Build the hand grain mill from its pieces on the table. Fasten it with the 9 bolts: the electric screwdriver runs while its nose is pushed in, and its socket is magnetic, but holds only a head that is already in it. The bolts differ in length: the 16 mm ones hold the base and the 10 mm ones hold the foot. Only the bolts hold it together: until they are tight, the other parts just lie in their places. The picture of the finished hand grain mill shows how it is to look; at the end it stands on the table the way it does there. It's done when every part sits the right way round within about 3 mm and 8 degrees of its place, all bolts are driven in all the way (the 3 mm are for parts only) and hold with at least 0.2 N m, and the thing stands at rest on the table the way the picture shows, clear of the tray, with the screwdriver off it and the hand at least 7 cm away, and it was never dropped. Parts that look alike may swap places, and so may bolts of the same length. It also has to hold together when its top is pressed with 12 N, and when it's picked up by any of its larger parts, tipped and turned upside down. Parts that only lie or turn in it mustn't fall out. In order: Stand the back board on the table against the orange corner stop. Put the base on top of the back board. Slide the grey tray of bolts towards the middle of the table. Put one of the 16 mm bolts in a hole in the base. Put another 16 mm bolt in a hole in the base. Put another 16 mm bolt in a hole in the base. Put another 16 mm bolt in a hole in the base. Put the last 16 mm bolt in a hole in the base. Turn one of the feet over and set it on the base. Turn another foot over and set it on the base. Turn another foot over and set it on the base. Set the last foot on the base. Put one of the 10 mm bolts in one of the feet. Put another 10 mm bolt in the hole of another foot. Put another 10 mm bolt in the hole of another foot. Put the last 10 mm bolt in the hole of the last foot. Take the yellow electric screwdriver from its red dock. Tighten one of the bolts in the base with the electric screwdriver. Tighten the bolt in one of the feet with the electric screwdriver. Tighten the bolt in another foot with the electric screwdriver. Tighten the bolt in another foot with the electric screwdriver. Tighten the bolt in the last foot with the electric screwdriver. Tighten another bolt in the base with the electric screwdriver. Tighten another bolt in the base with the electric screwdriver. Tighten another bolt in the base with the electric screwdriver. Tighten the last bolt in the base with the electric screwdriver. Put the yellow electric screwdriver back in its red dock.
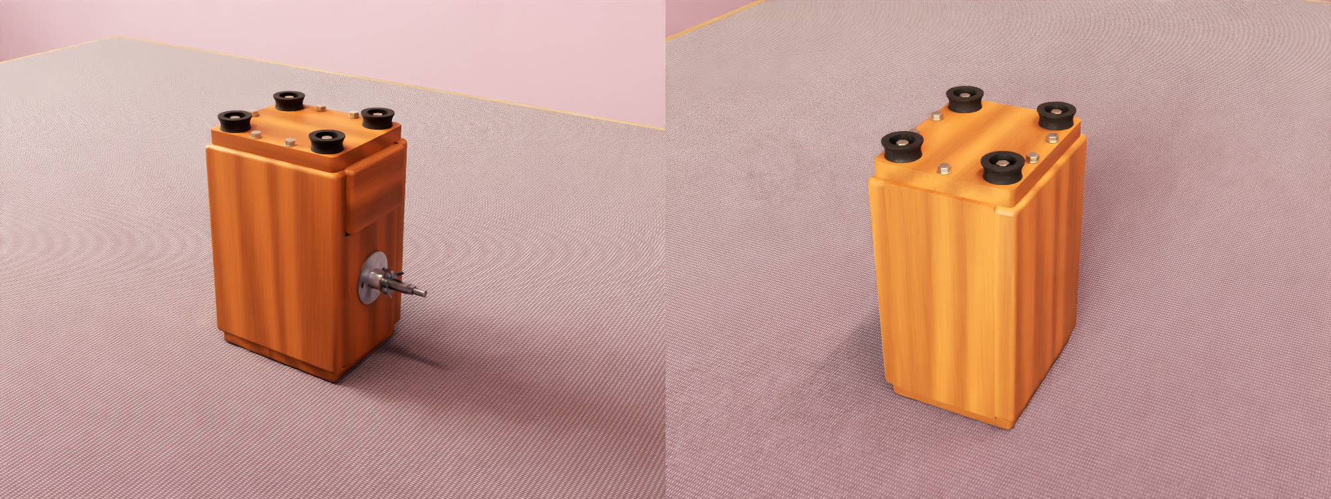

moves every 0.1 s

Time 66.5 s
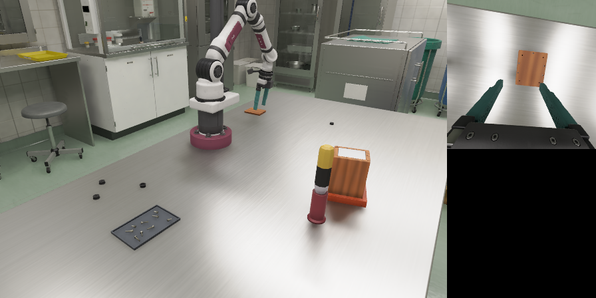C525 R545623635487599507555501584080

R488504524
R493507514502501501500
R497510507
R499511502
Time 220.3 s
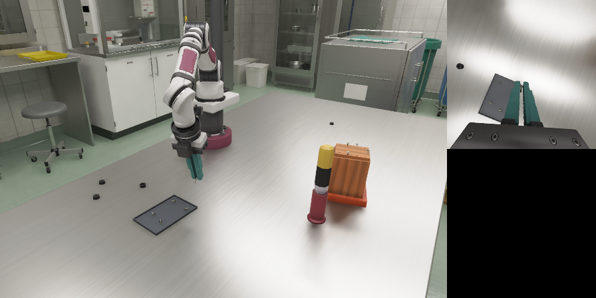C525 R484608438509595530595501469006

R530484516512468498500
R531484515512468499500
R532484514512468501500
R531483513511468502500
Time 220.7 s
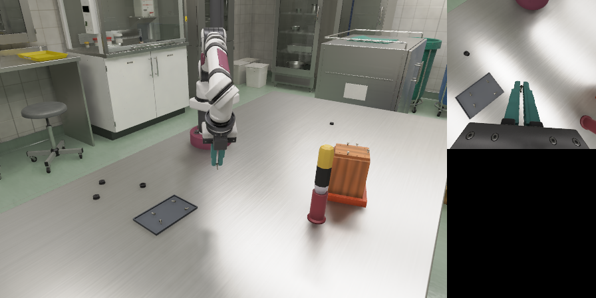C525 R497601444491589546598501517006

R531484514511468503500
R532485513510467505500
R533486512509467506500
R533487511509468507500
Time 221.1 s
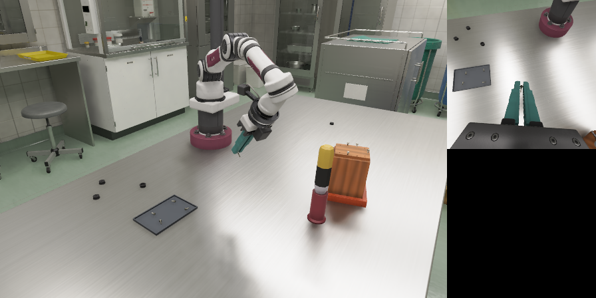C525 R511594450462580546578501562006

R533488509508468508500
R534490506507468509500
R535490504506468509500
R535491502504468510500
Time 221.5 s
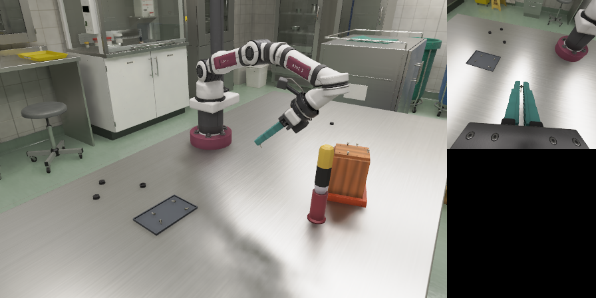C525 R525589452434569529540501591006

R536490500502468510500
R537491497501468510500
R538493495500468511500
R540495493499468511500
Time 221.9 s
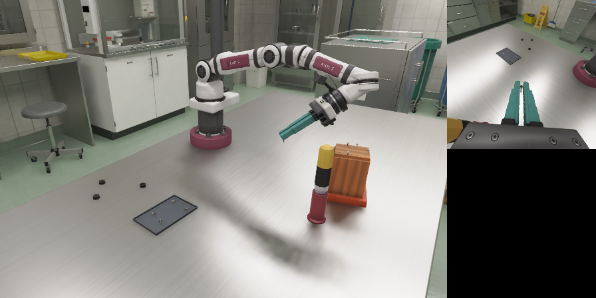C525 R540585451418557494493501600006

R541496492498467510500
R541497490496467509500
R542498489495467508500
R543499489494467508500
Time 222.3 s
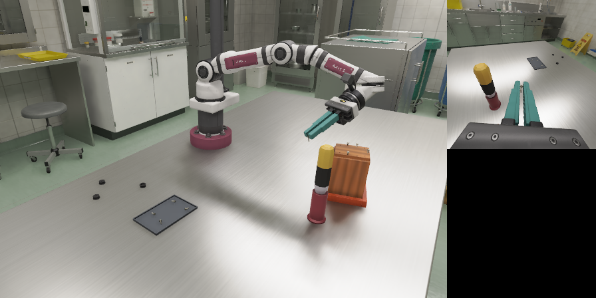C525 R558583447423543452447500585006

R544501489493467507500
R544502489492468505500
R544504490492468504500
R541504492493471503500
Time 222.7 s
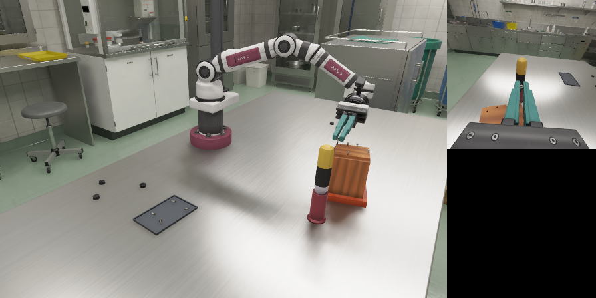C525 R577583442451528417414501551006

R535504495494475502500
R525505497495482501500
R515507498497489500500
R507509499499495500500
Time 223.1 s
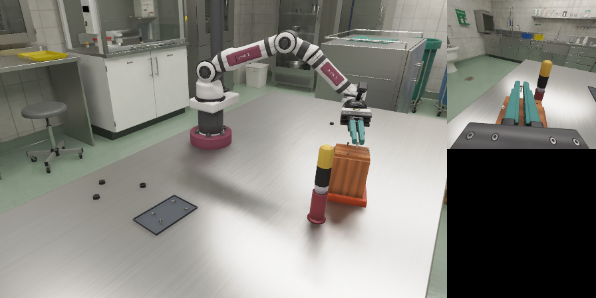C525 R588585441475520405403501526006

R502510500
R499509500
R498506500
R499503500
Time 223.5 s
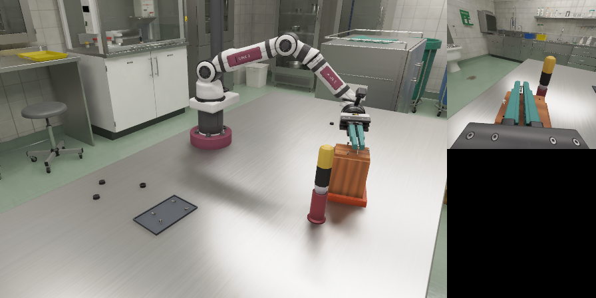C525 R588589441476520405403501524006

hold
hold
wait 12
R500501500
hold
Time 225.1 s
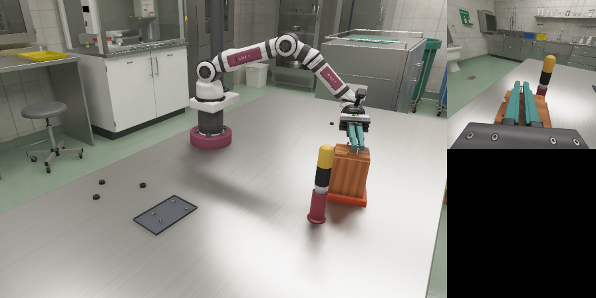C525 R588589441476520405403501525006

R501501499501500501500
R501501499
R500501500501500500500
R500502500
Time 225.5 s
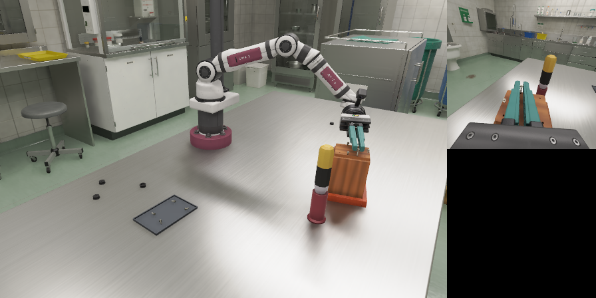C525 R589590440476521405403500525006

hold
hold
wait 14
R500500500501500500500
hold
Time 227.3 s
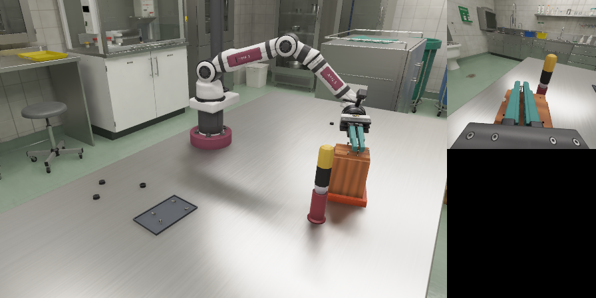C525 R589590440476522405403500525006

R500502500
R500503500
R500503500
R500503500
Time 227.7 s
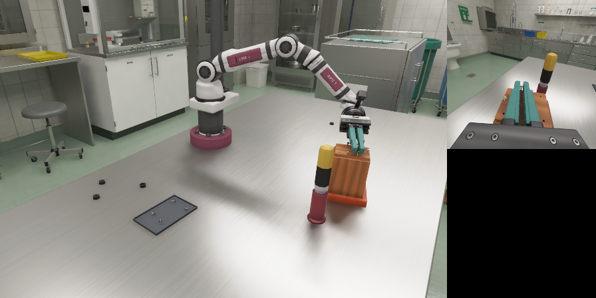C525 R589591440476522405403500525006

R500504500
R500503500
R500503500
hold
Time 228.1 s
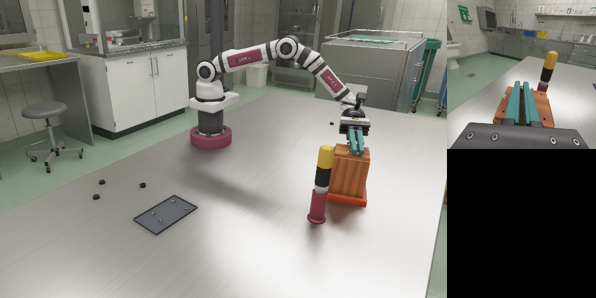C525 R589593440476522405403500525006

R500501500
R500500500500500500514
R500500500500500500505
hold
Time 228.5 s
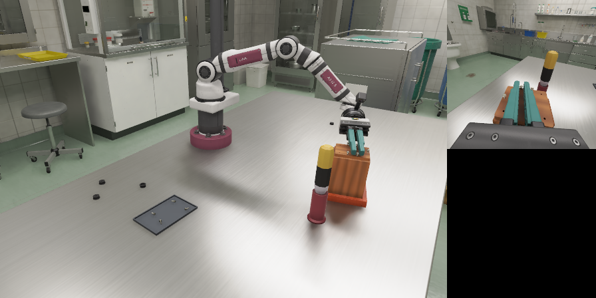C525 R589593440476522405403500525011

hold
hold
hold
hold
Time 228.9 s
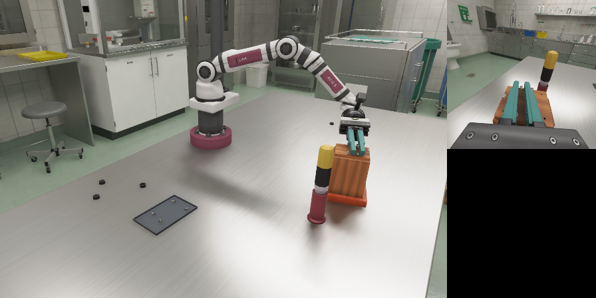C525 R589593440476522405403500525011

hold
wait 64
R500498501
R501494503
R501491505
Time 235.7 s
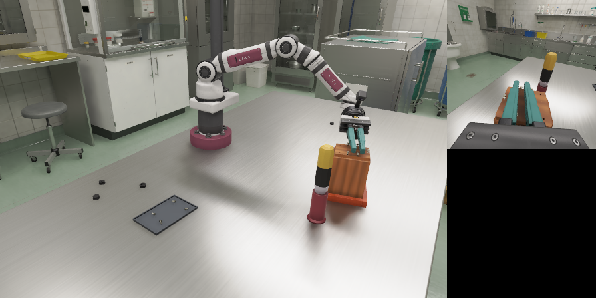C525 R589591441476522405403500524011

R502489506
R503490510502499500500
R505494516505499499500
R507496525509499498500
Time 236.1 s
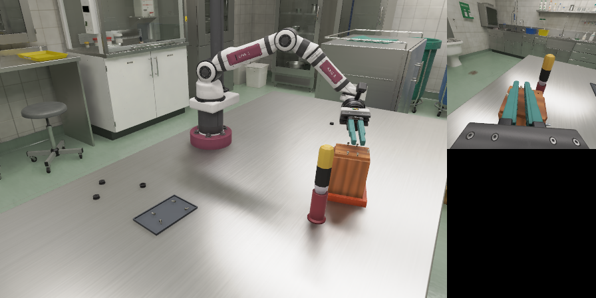C525 R591588447478527406403500523011

R509496535512499497519
R510498544516498497500
R511500551519497496500
R512502554520497496500
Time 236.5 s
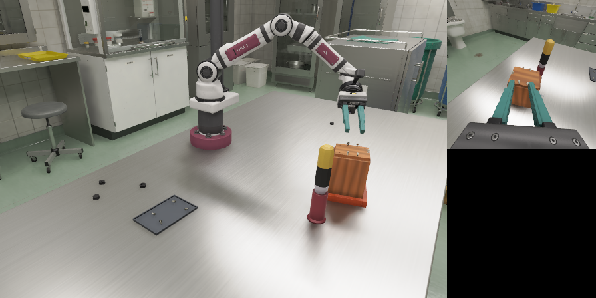C525 R595587467484550415402500519030

R512504556521498496500
R512507556521498497500
R512511555521497497500
R513514555522497497500
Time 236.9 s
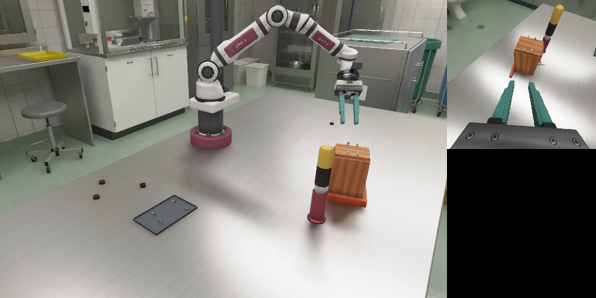C525 R601591491490573432401500514030

R513516555522497497500
R513516554521497497500
R514516555521497498500
R514515555521497498500
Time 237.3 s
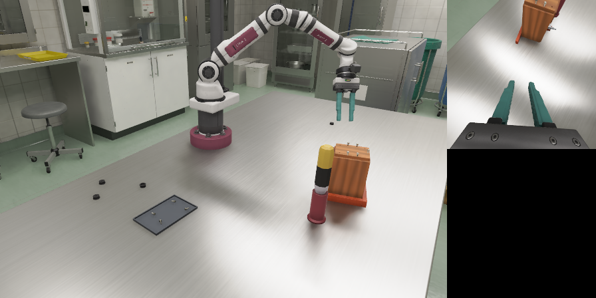C525 R607598514495590457400499510030

R514515555521497498500
R514516555521497498500
R514517555521497498500
R513517556522497498500
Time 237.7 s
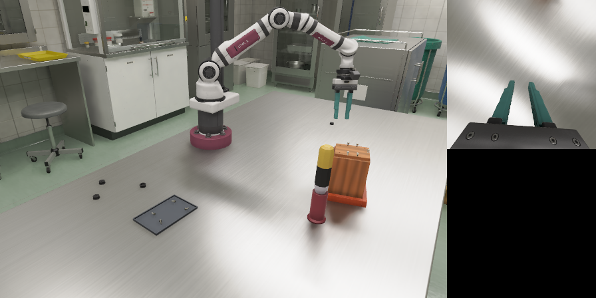C525 R612605538499599484400500505030

R513517556522497499500
R513517555522497499500
R513518555522497499500
R514519554521497499500
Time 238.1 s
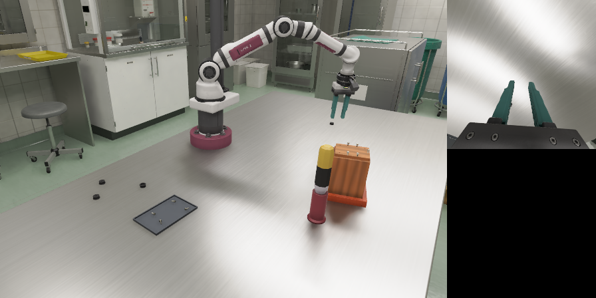C525 R618612562499599515400499500030

R514519554521497499500
R513519553521497499500
R513519552521497499500
R512517547519498500500
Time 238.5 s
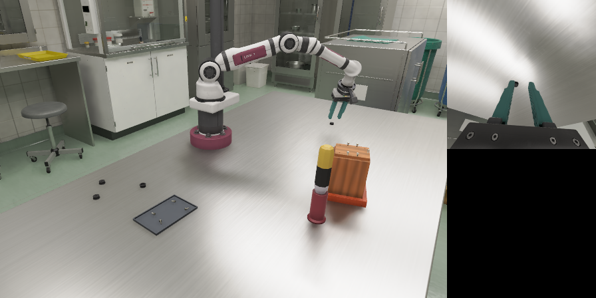C525 R623621585498591542400499496030

R509514540517498500500
R507511529513499499500
R505510518508500499500
R503510510
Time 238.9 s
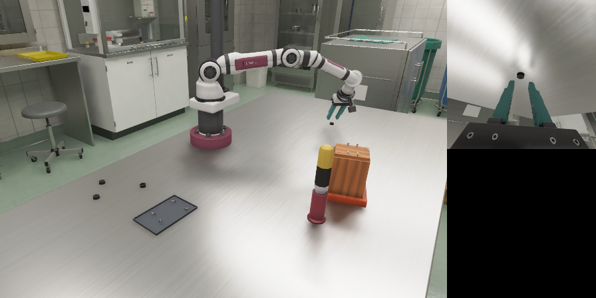C525 R626625596497583555400500494030

R502510505502500500500
R501509502
R501507500
R501504500
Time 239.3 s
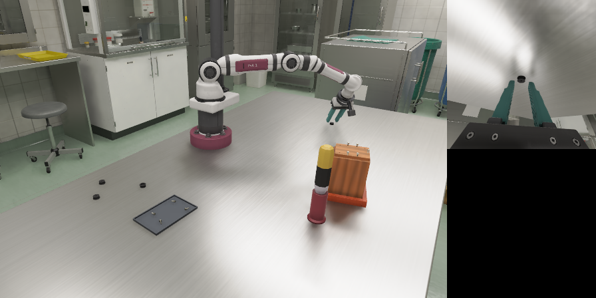C525 R626629597496583556400500494030

hold
hold
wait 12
R500501499
R500502499
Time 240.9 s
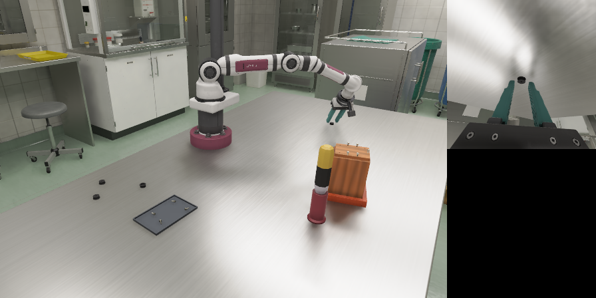C525 R626629596497583556400500494030

R500502500
R501502500
R501503500
R500504499
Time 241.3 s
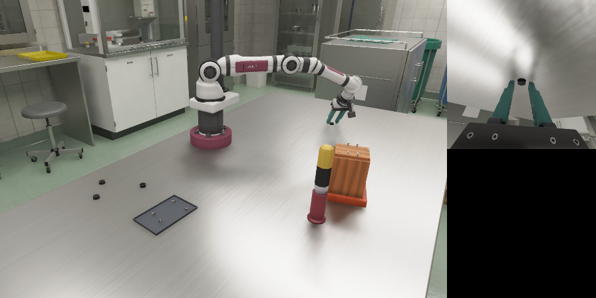C525 R626630596496583556400500494030

R500503500
R500503500
hold
R500501500500500500484
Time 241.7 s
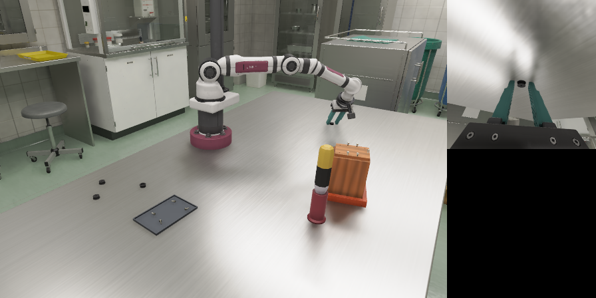C525 R626631596497583556400500494030

hold
hold
hold
hold
hold
R500500500500500500495
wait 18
R500497500
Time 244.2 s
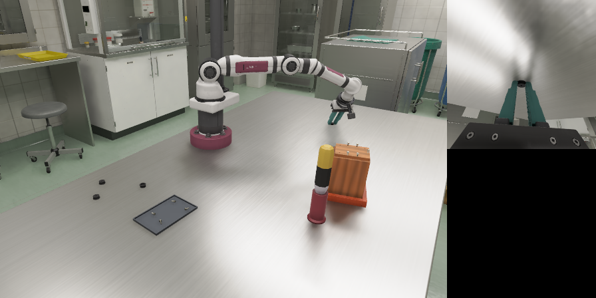C525 R626631596497583556400500494017

R500494500
R500493499499500500500
R499493498496500500500
R496494495491499499500
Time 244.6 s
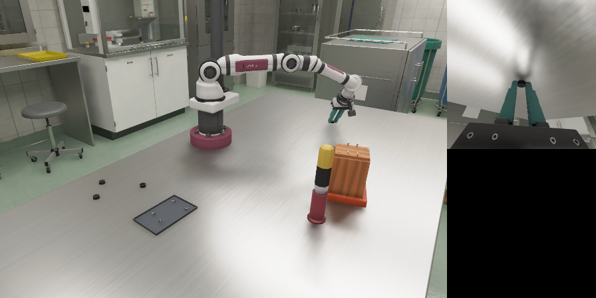C525 R626629596497584554400500494017

R494496491485497499500
R491497487478496499500
R488497484471495498500
R487496481467495496500
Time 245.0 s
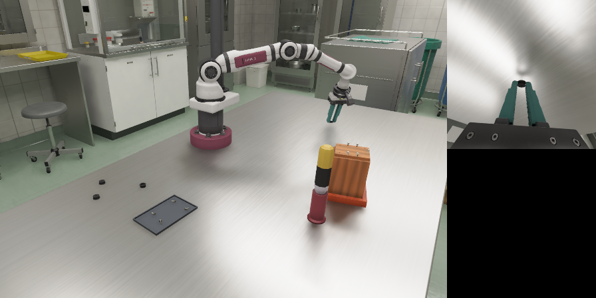C525 R623627590497596526401500489017

R487496480465495495500
R487496479465494495500
R487497479465494495500
R486499479465495494500
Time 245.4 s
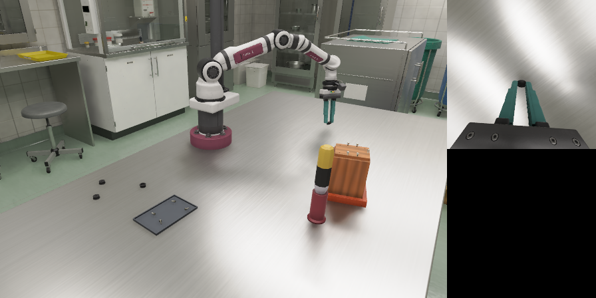C525 R617626581505597477402500480017

R487500479465495492500
R487502480465495492500
R487502480466495491500
R488502482468495491500
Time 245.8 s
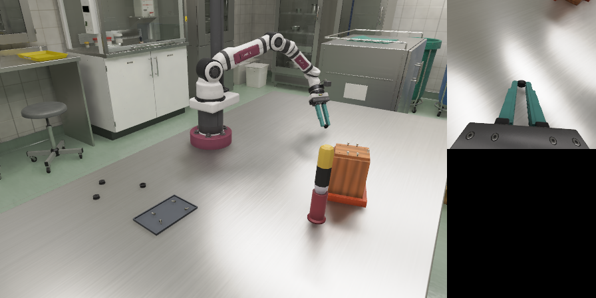C525 R611626572519573434404500473017

R490502485473496492500
R493502489480497494500
R496503493487498496500
R498504496494499498500
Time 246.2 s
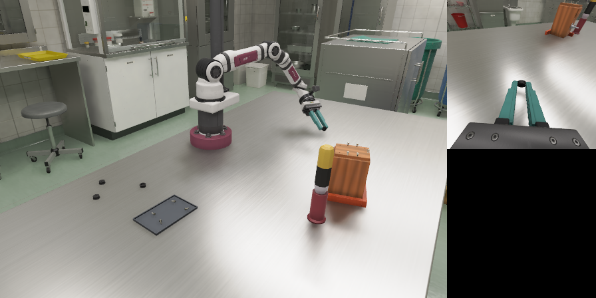C525 R608627568528548417405500468017

R499505498498499499500
R499505500
R499503500
hold
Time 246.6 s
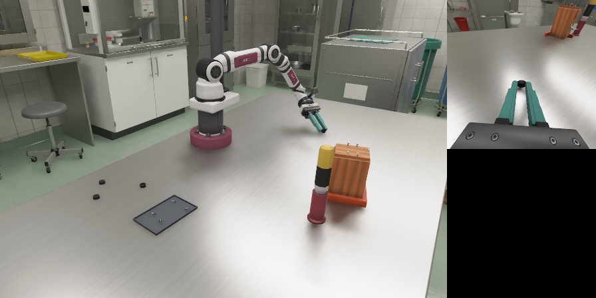C525 R608628567529546416405500468017

hold
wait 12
R500501500
R500503500
R500503500
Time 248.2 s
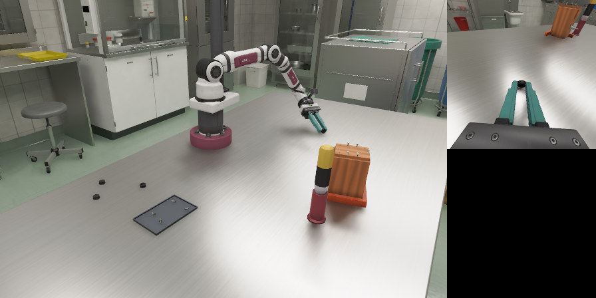C525 R608629567529546416405500468017

R500503500
hold
hold
R500501500500500500514
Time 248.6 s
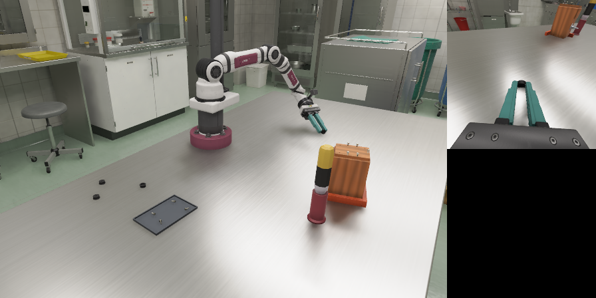C525 R608630567529546416405500468017

R500501500500500500511
hold
hold
hold
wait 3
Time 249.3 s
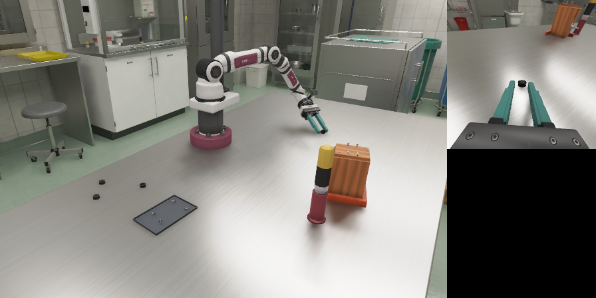C525 R608630567529546416405500468028

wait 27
R501498500
R501496500
R500496500501500501500
R499496500502500501500
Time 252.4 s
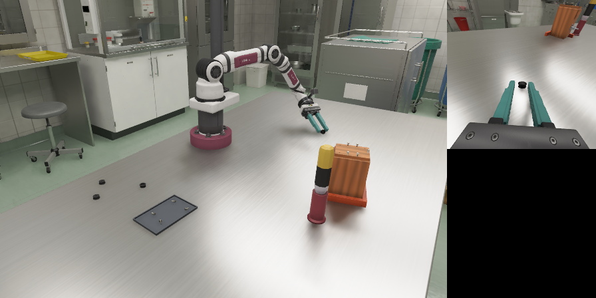C525 R608629567529547416405500467028

R500497499507500502500
R501499499513500505503
R501500498521500508500
R500499498527500509500
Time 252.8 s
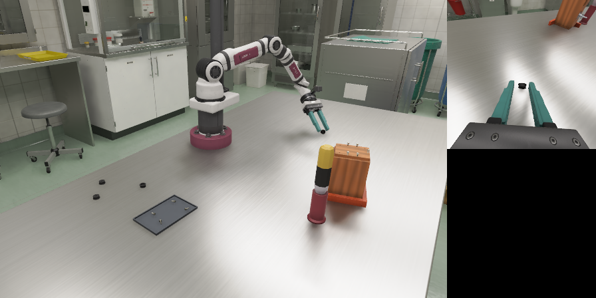C525 R608628567525563427406499467031

R500499498531501511500
R500500499533501512500
R500500499533500512500
R499499498533500512500
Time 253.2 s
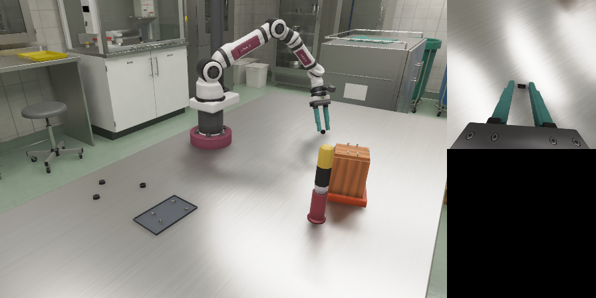C525 R608628566512593464406499467031

R499499498533500512500
R501499499534500511500
R501499500532500511500
R500499501529499510500
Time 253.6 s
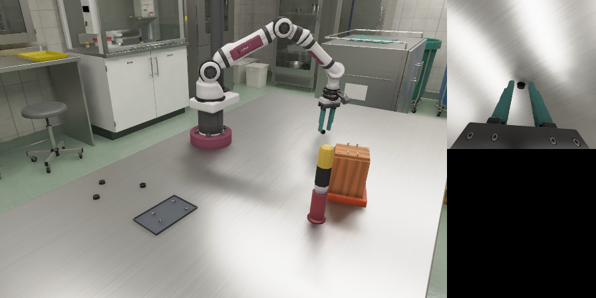C525 R608628565495599511406499467031

R500500501522499507500
R500502501515500505500
R499504500508500503500
R499505499504500501500
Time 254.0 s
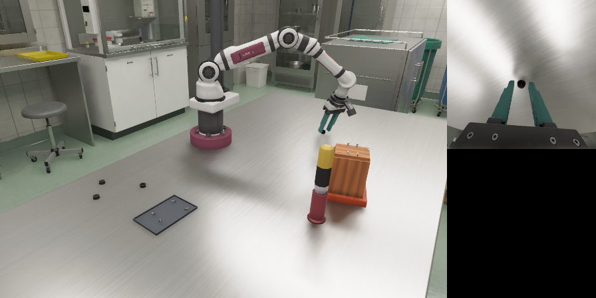C525 R608629566488593534406500466031

R499504500
R499503500
R500502500
R500501500
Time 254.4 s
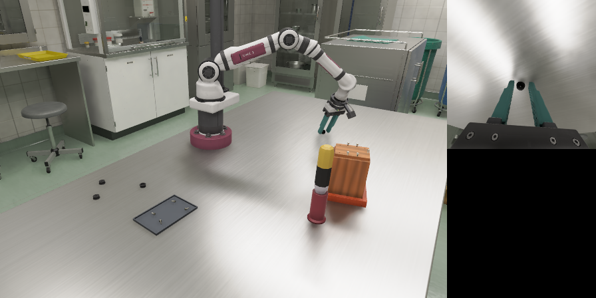C525 R608630566488593536406500466031

hold
hold
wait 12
R501501500
R501503500
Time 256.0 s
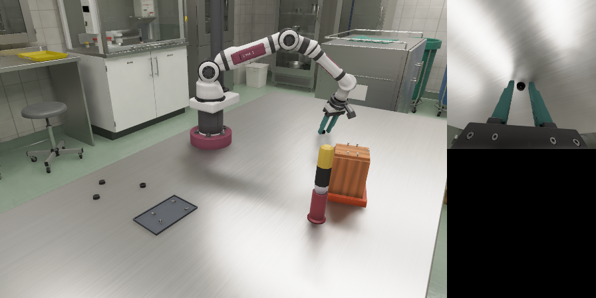C525 R608631566487593536406500466031

R500504500
R500503500
R500501500500500500469
hold
